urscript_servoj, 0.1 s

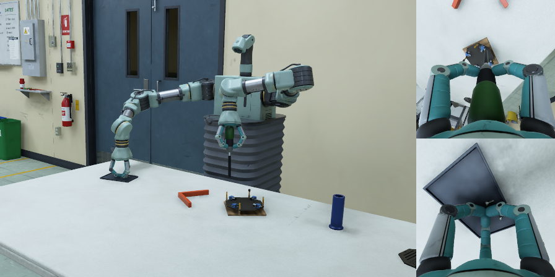R joints 79 44 -102 75 -117 82 54, 558 -331 2, 0 0 -100, -72 70 0, 0, tips 0 -8 132, 7 4 132, -7 4 132. L joints 110 39 -110 116 -124 101 -92, 487 210 210, 20 17 -96, -71 -66 -26, 23, tips 0 20 131, 15 -11 132, -19 -7 132. Torso joints 338. Base. Camera 1810 1041 538, -80 -57 -18, -58 81 3
servoj([1.3766, 0.7603, -1.7716, 1.3141, -2.0455, 1.4327, 0.9424]) # right
rq_move(255) # right
set_thumb([0.000, -0.008, 0.132]) # right
set_index([0.007, 0.004, 0.132]) # right
set_middle([-0.007, 0.004, 0.132]) # right
servoj([1.9187, 0.6751, -1.9117, 2.0235, -2.1686, 1.7597, -1.6141]) # left
rq_move(213) # left
set_thumb([0.000, 0.020, 0.131]) # left
set_index([0.015, -0.011, 0.132]) # left
set_middle([-0.019, -0.007, 0.132]) # left
set_torso([0.338])
set_base([0.000, 0.000, 0.0000])

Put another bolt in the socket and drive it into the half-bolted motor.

servoj([1.3749, 0.7600, -1.7719, 1.3127, -2.0453, 1.4313, 0.9421]) # right
set_thumb([0.000, -0.004, 0.130]) # right
set_index([0.002, 0.001, 0.129]) # right
set_middle([-0.002, 0.001, 0.129]) # right
servoj([1.9966, 0.6600, -1.8351, 1.8357, -1.9003, 1.8140, -1.9238]) # left
rq_move(240) # left
set_thumb([0.001, 0.005, 0.120]) # left
set_index([-0.005, 0.003, 0.113]) # left
set_middle([0.001, 0.003, 0.117]) # left
